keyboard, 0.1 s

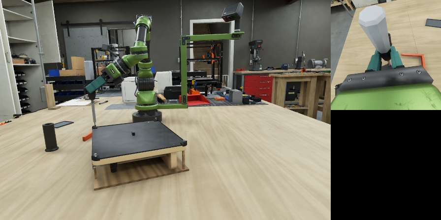R -274 67 761, -83 55 -6, -7 0 100, 28. Camera 301, -1 20 98, 100 3 0

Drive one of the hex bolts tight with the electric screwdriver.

> s1 x28
